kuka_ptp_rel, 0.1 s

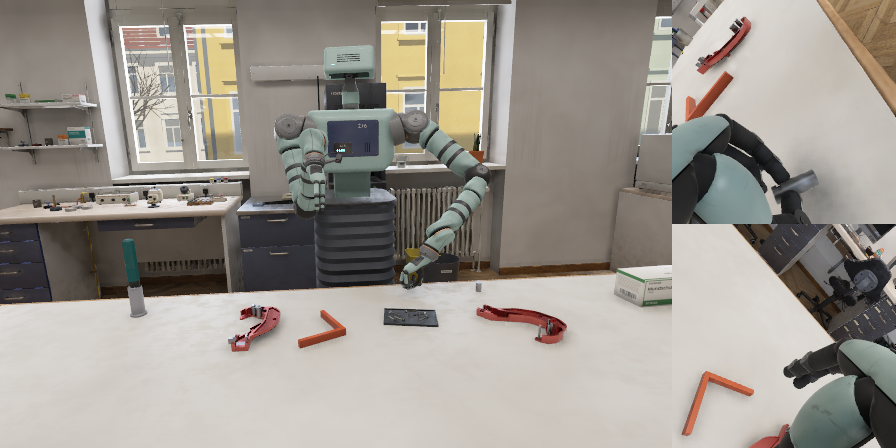R joints 24 -9 -7 126 44 -147 65, 424 -133 320, 0 0 -100, 100 0 0, 81, tips 13 -10 103, 18 89 104, 3 89 105. L joints 34 47 -74 88 83 -28 -27, 362 152 18, -1 -1 -100, -35 94 -1, 2, tips 15 -29 90, 15 -49 91, 5 -37 55. Torso joints 372. Base. Camera 1555 -144 515, -97 5 -22, 6 100 -3

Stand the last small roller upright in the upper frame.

L: PTP_REL {A1 -3.35, A2 -0.19, A3 3.10, A4 2.30, A5 -10.28, A6 -0.80, A7 5.22}
L: GRIP(0.0)
